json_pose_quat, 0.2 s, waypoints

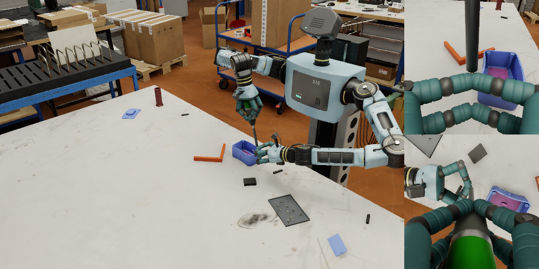R 447 -28 267, -4 23 -97, 30 -93 -23, 0, tips 20 -5 126, 19 9 129, -19 12 130, -19 -13 130. L 440 0 107, 17 -94 -30, -98 -18 0, 0, tips 19 4 108, 19 -4 108, -19 -5 109, -19 5 109. Base. Camera 1330 863 929, -50 -70 -51, -79 61 -6
{"right": {"position": [0.447, -0.028, 0.267], "rotation": [0.115, -0.981, -0.154, 0.001], "gripper": 0.000, "thumb": [0.020, -0.005, 0.126], "index": [0.019, 0.009, 0.129], "middle": [-0.019, 0.012, 0.130], "ring": [-0.019, -0.013, 0.130]}, "left": {"position": [0.440, 0.000, 0.107], "rotation": [0.380, 0.619, -0.515, 0.455], "gripper": 0.000, "thumb": [0.019, 0.004, 0.108], "index": [0.019, -0.004, 0.108], "middle": [-0.019, -0.005, 0.109], "ring": [-0.019, 0.005, 0.109]}, "base": [0.000, 0.000, 0.000]}

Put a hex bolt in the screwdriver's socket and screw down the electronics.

{"right": {"position": [0.443, -0.029, 0.267], "rotation": [0.116, -0.940, -0.321, -0.021], "thumb": [0.018, 0.009, 0.118], "index": [0.019, -0.021, 0.107], "middle": [-0.019, -0.021, 0.106], "ring": [-0.019, 0.022, 0.106]}, "left": {"position": [0.439, 0.000, 0.107], "thumb": [0.019, -0.001, 0.104], "index": [0.019, 0.004, 0.102], "middle": [-0.019, 0.004, 0.102], "ring": [-0.019, -0.003, 0.103]}}
